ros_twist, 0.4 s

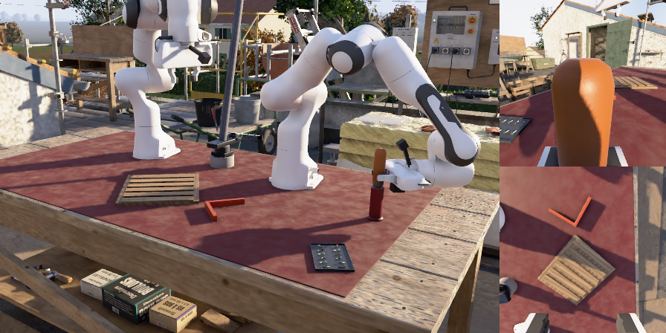R 448 190 1172, 0 0 -100, 98 -18 0, 60. L 211 735 900, 62 -78 0, -78 -62 0, 35. Camera 1625 1195 1341, -80 -52 -28, -55 84 1

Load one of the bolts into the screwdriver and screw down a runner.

right_twist: {linear: {x: 0.000, y: 0.000, z: 0.000}, angular: {x: 0.00, y: 0.00, z: 0.00}}
right_gripper: {position: 0.060}
left_twist: {linear: {x: 0.000, y: 0.002, z: 0.040}, angular: {x: 0.00, y: 0.00, z: 0.00}}
left_gripper: {position: 0.000}
